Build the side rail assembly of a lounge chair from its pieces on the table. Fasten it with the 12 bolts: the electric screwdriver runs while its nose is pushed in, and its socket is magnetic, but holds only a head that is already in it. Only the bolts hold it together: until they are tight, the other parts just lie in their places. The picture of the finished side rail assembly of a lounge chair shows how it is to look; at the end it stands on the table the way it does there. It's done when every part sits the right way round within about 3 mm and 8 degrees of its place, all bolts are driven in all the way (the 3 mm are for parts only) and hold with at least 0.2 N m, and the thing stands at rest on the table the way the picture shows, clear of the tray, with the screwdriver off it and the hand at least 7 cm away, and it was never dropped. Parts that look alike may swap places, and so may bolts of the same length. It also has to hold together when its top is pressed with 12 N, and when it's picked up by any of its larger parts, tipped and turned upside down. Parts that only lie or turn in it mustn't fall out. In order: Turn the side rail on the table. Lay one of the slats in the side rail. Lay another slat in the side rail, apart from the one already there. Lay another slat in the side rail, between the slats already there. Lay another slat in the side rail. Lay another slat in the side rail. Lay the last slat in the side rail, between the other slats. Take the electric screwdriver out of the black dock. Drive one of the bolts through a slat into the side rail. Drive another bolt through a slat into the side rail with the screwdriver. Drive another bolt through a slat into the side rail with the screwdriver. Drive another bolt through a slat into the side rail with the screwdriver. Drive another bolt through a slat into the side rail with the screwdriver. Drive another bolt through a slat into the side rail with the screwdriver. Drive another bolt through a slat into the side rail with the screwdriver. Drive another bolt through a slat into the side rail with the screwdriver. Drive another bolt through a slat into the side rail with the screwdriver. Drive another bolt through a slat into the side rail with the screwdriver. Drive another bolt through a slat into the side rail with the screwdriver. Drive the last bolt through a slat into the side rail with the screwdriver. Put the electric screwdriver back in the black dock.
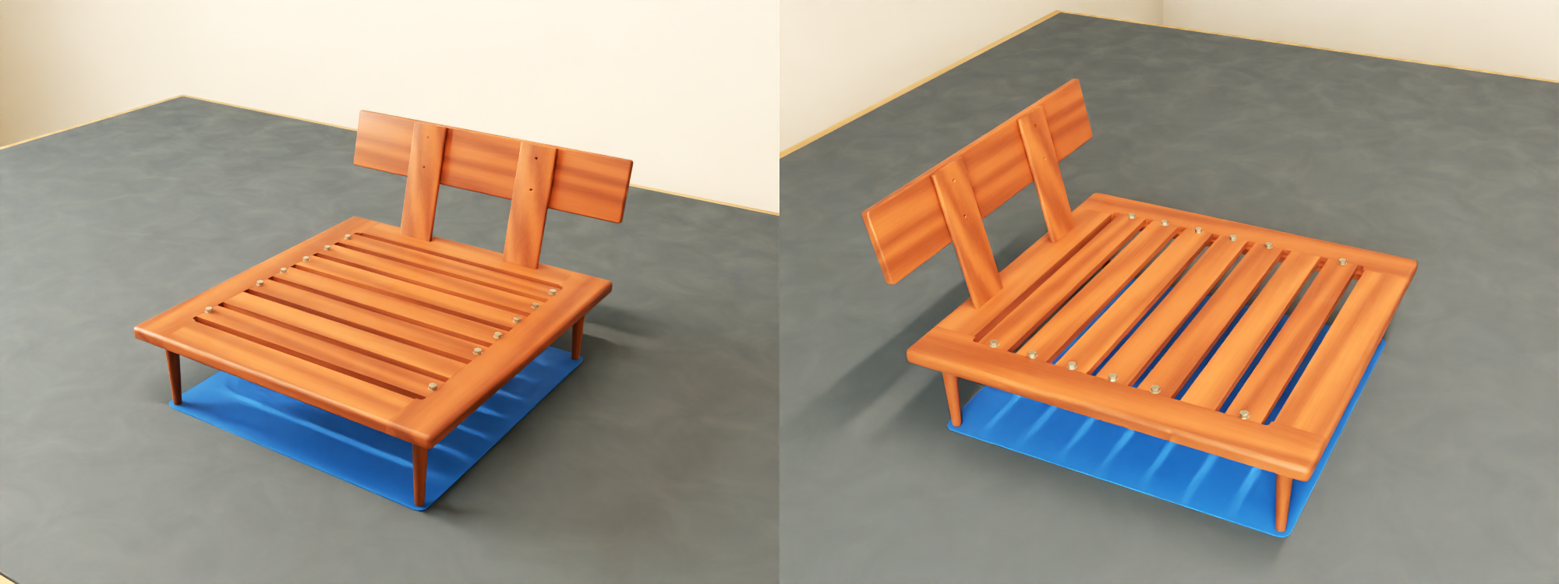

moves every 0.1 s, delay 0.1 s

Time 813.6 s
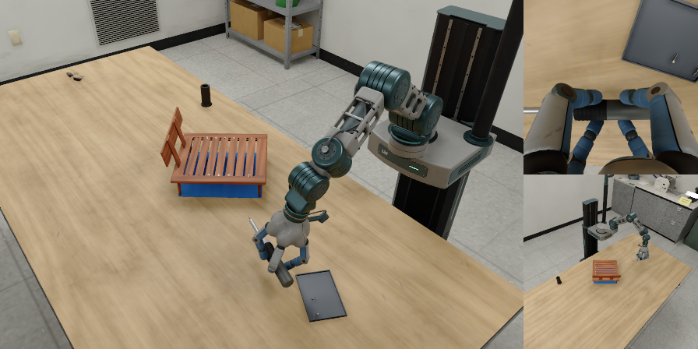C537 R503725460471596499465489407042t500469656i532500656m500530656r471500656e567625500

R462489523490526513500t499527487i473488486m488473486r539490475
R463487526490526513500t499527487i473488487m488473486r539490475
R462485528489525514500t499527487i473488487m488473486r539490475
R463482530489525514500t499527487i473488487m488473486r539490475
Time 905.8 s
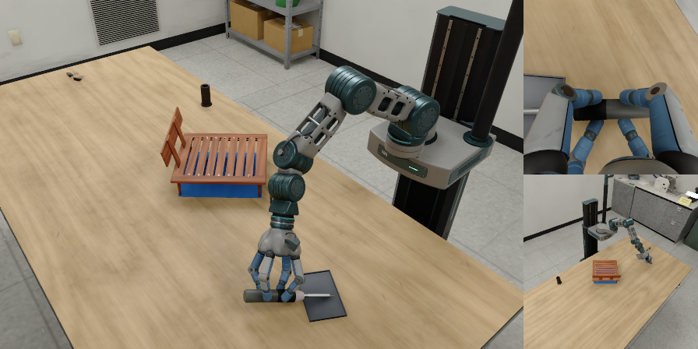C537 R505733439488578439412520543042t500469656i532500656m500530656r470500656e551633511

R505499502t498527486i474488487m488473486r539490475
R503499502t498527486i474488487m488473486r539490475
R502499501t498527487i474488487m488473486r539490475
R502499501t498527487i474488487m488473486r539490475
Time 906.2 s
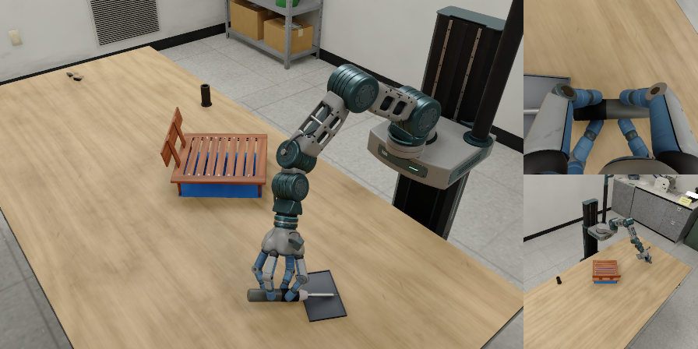C537 R506733439488578439412520543042t500469656i532500656m500530656r470500656e552632511

Rt498527487i474488487m488473486r539490475
R501499501t498527486i474488487m488473486r539490475
R501499500503501501500t498527486i474488487m488473486r539490475
R500499499505501501500t498527486i474488487m488473486r539490475
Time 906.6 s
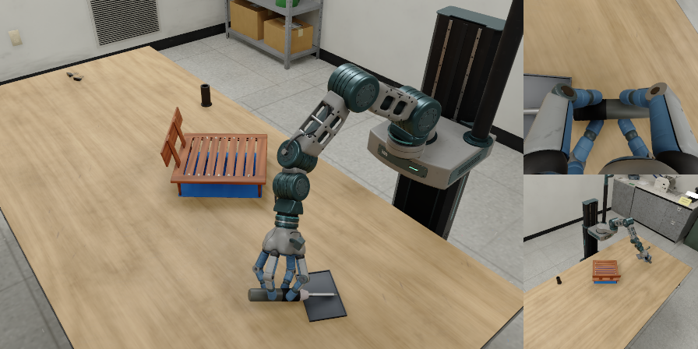C537 R507733440487579440412519544042t500469656i532500656m500530656r470500656e553631511

R500499498499499500500t498527487i474488487m488473486r539490475
R499500501490497498500t498527487i474488487m488473486r539490475
R499499503492498499500t498527486i474488487m488473486r539490475
R499498502499500500500t498527486i474488487m488473486r539490475
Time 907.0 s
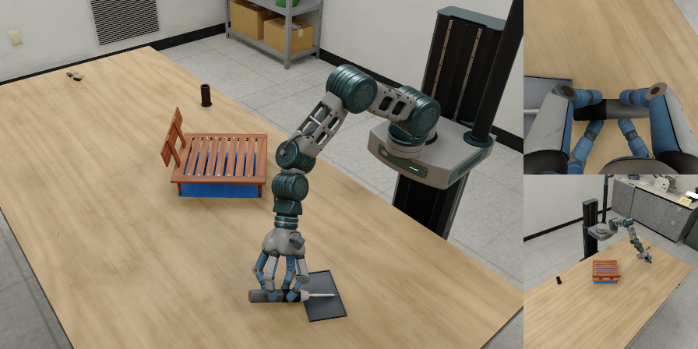C537 R506734440489575435412523541042t500469656i532500656m500530656r470500656e550633513

R502496498502501501500t498527486i474488487m488473486r539490475
R500496499t498527487i474488487m488473486r539490475
R498495501t498527487i474488487m488473486r539490475
R498494500t498527486i474488487m488473486r539490475
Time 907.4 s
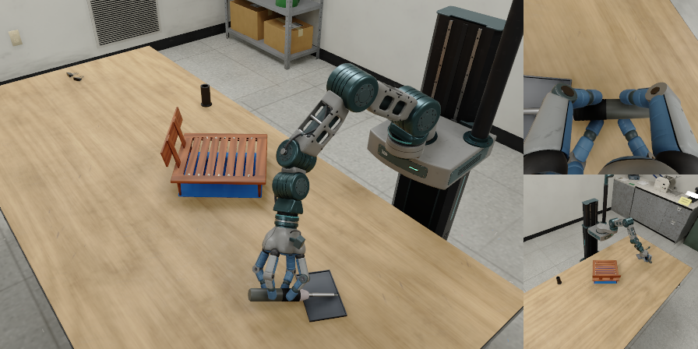C537 R506732439488577437412521542042t500469656i532500656m500530656r470500656e551632512

R500494499t498527486i474488487m488473486r539490475
R500494500t498527486i474488487m488473486r539490475
Rt498527486i474488487m488473486r539490475
Rt498527486i474488487m488473486r539490475
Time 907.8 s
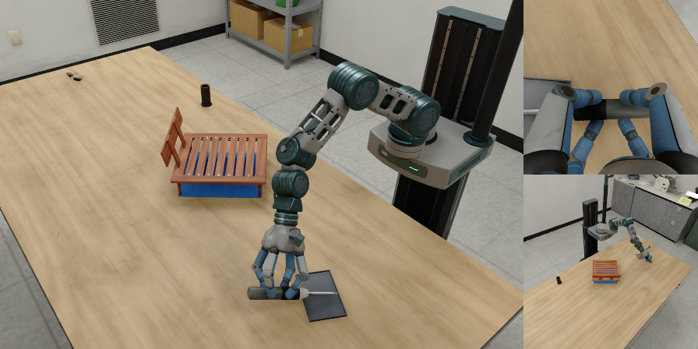C537 R506730439488577437412521542042t500469656i532500656m500530656r470500656e552631512

Rt498527486i474488487m488473486r539490475
Rt498527486i474488487m488473486r539490475
Rt498527486i474488487m488473486r539490475
Rt498527486i474488487m488473486r539490475
Rt498527486i474488487m488473486r539490475
Rt498527486i474488487m488473486r539490475
Rt498527486i474488487m488473486r539490475
Rt498527486i474488487m488473486r539490475
Rt498527486i474488487m488473486r539490475
Rt498527486i474488487m488473486r539490475
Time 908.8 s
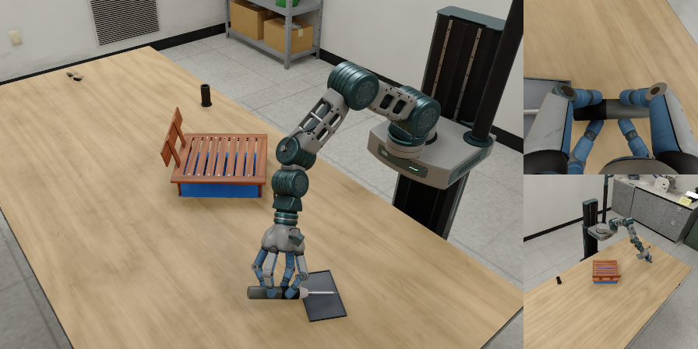C537 R506730439488577437412521542042t500469656i531500656m500530656r470500656e552631512

Rt498527486i474488487m488473486r539490475
Rt498527486i474488487m488473486r539490475
Rt498527486i474488487m488473486r539490475
Rt498527486i474488487m488473486r539490475
Rt498527486i474488487m488473486r539490475
Rt498527486i474488487m488473486r539490475
Rt498527486i474488487m488473486r539490475
Rt498527486i474488487m488473486r539490475
Rt498527486i474488487m488473486r539490475
Rt498527486i474488487m488473486r539490475
Rt498527486i474488487m488473486r539490475
Rt498527486i474488487m488473486r539490475
Rt498527486i474488487m488473486r539490475
Rt498527486i474488487m488473486r539490475
Rt498527486i474488487m488473486r539490475
Rt498527486i474488487m488473486r539490475
Rt498527486i474488487m488473486r539490475
Rt498527486i474488487m488473486r539490475
Rt498527486i474488487m488473486r539490475
Rt498527486i474488487m488473486r539490475
Rt498527486i474488487m488473486r539490475
Rt498527486i474488487m488473486r539490475
Rt498527486i474488487m488473486r539490475
Rt498527486i474488487m488473486r539490475
Rt498527486i474488487m488473486r539490475
Rt498527486i474488487m488473486r539490475
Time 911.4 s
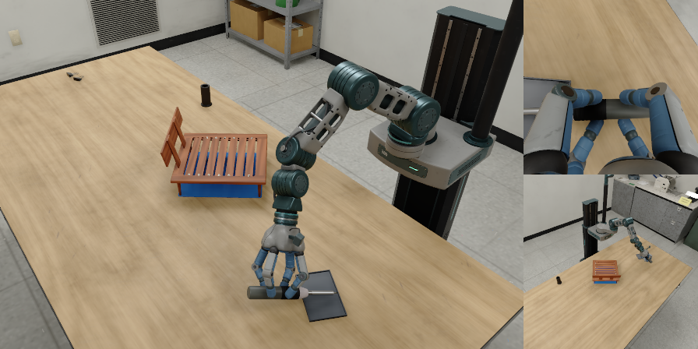C537 R506730439488577437412521542042t500469656i531500656m500530656r470500656e552631512

Rt498527486i474488487m488473486r539490475
Rt498527486i474488487m488473486r539490475
Rt498527486i474488487m488473486r539490475
Rt498527486i474488487m488473486r539490475
Rt498527486i474488487m488473486r539490475
Rt498527486i474488487m488473486r539490475
Rt498527486i474488487m488473486r539490475
Rt498527486i474488487m488473486r539490475
Rt498527486i474488487m488473486r539490475
Rt498527486i474488487m488473486r539490475
Rt498527486i474488487m488473486r539490475
Rt498527486i474488487m488473486r539490475
Rt498527486i474488487m488473486r539490475
Rt498527486i474488487m488473486r539490475
Rt498527486i474488487m488473486r539490475
Rt498527486i474488487m488473486r539490475
Rt498527486i474488487m488473486r539490475
Rt498527486i474488487m488473486r539490475
Rt498527486i474488487m488473486r539490475
Rt498527486i474488487m488473486r539490475
Rt498527486i474488487m488473486r539490475
Rt498527486i474488487m488473486r539490475
Rt498527486i474488487m488473486r539490475
Rt498527486i474488487m488473486r539490475
R500497500t498527486i474488487m488473486r539490475
R500491501501500500500t498527486i474488487m488473486r539490475
R500484502502499500500t498527486i474488487m488473486r539490475
R498483509508499500500t498527486i474488487m488473486r539490475
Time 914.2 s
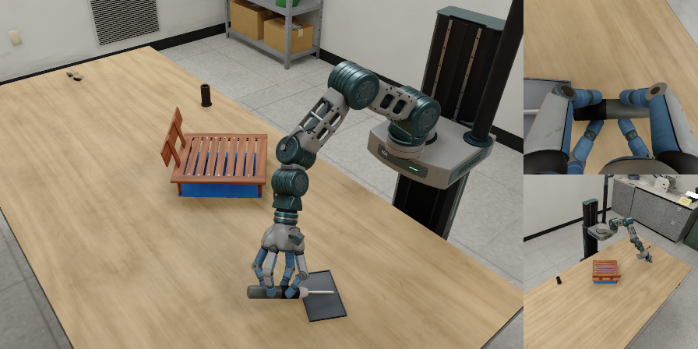C537 R506728439488577437412520542042t500469656i531500656m500530656r470500656e553629513

R494486519515499500500t498527486i474488487m488473486r539490475
R492494529521500499500t498527486i474488487m488473486r539490475
R492503538526501498500t498527486i474488487m488473486r539490475
R493509542527503497500t498527486i474488487m488473486r539490475
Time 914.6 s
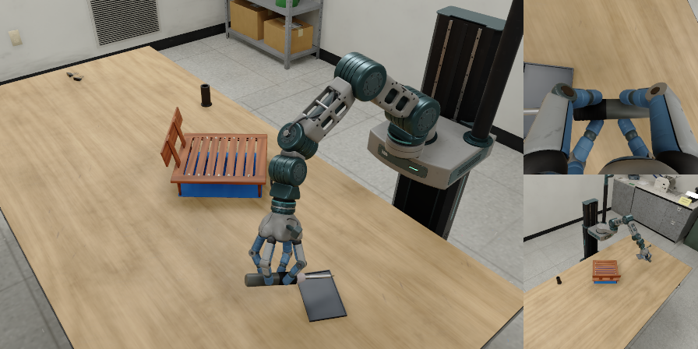C537 R504725446489587453411513545042t500469656i531500656m500530656r470500656e556625513

R496511542526504496500t498527486i474488487m488473486r539490475
R500513539523506496500t498527486i474488487m488473486r539490475
R503514533519506496500t498527486i474488487m488473486r539490475
R504516521512505497500t498527486i474488487m488473486r539490475
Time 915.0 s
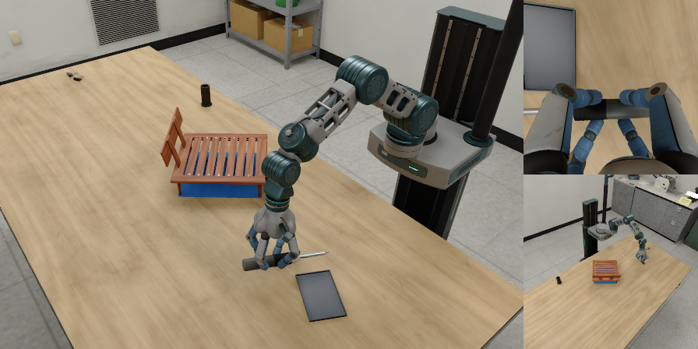C537 R503730466493599490415499552042t500469656i531500656m500530656r470500656e556627509

R502518511507503498500t498527486i474488487m488473486r539490475
R501516505t498527486i474488487m488473486r539490475
R500511501t498527486i474488487m488473486r539490475
R501505500t498527486i474488487m488473486r539490475
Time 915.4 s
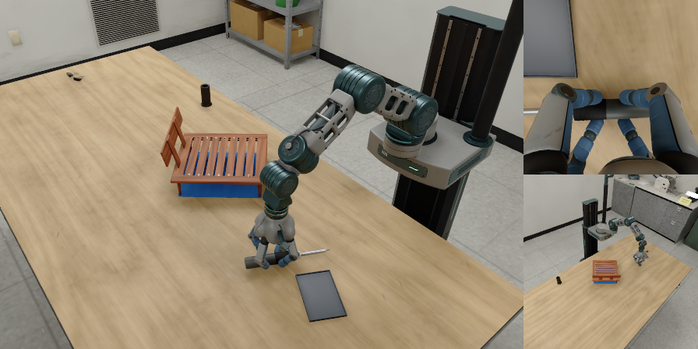C537 R503737471495600499417496555042t500469656i531500656m500530656r470500656e554631507

R500501500t498527486i474488487m488473486r539490475
Rt498527486i474488487m488473486r539490475
Rt498527486i474488487m488473486r539490475
Rt498527486i474488487m488473486r539490475
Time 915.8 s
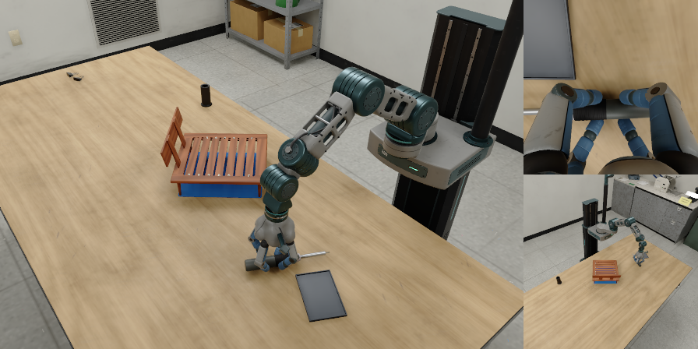C537 R503738470495600499417496555042t500469656i531500656m500530656r470500656e554632506

Rt498527486i474488487m488473486r539490475
R501500500t498527486i474488487m488473486r539490475
Rt498527486i474488487m488473486r539490475
R501500500t498527486i474488487m488473486r539490475
R501500500t498527486i474488487m488473486r539490475
R501501500t498527486i474488487m488473486r539490475
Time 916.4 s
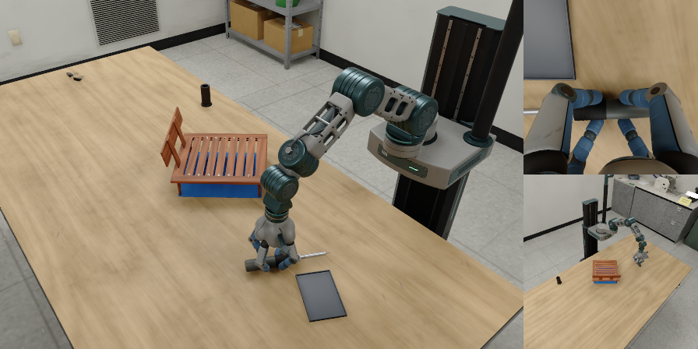C537 R504739470495600499417496555042t500469656i531500656m500530656r470500656e554632506

R501501500t498527486i474488487m488473486r539490475
R500501501t498527486i474488487m488473486r539490475
Rt498527486i474488487m488473486r539490475
R499500500t498527486i474488487m488473486r539490475
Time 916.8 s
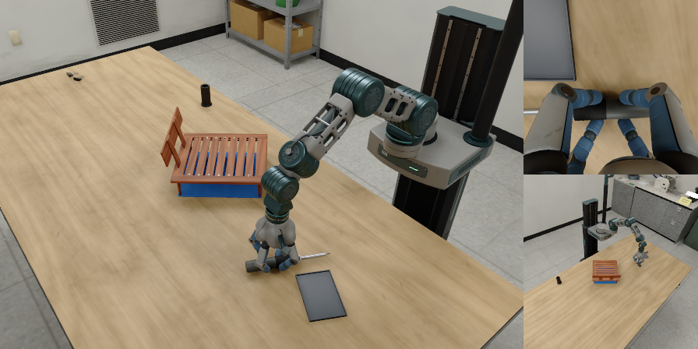C537 R504740471495600499417496555042t500469656i531500656m500530656r470500656e554632506

R500500500t498527486i474488487m488473486r539490475
R500499500t498527486i474488487m488473486r539490475
Rt498527486i474488487m488473486r539490475
Rt498527486i474488487m488473486r539490475
Rt498527486i474488487m488473486r539490475
